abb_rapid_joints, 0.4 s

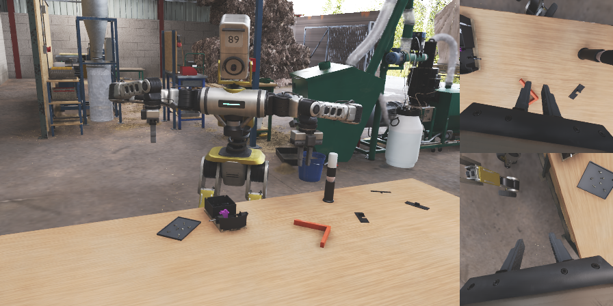R joints 104 70 -87 123 -76 101 -55, 345 -277 262, -1 0 -100, 94 35 -1, 50. L joints 82 75 -72 119 -87 99 68, 362 321 211, 0 -1 -100, -41 91 -1, 22. Torso joints 384. Base. Camera 1775 252 643, -95 -14 -28, -16 99 3
T_ROB_R: MoveAbsJ [104.5,69.8,-86.6,123.0,-76.2,101.4,-55.4], vmax, fine, tool0;
T_ROB_R: g_MoveTo 50.0;
T_ROB_L: MoveAbsJ [82.1,75.4,-72.4,119.1,-86.5,99.0,68.1], vmax, fine, tool0;
T_ROB_L: g_MoveTo 21.9;
Set_torso [383.7];
Set_base [0.0,0.0,0.0];

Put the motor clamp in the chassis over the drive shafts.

T_ROB_R: MoveAbsJ [104.5,69.8,-86.6,122.9,-76.2,101.5,-55.4], vmax, fine, tool0;
T_ROB_L: MoveAbsJ [79.9,87.1,-71.0,111.5,-87.1,98.2,78.2], vmax, fine, tool0;
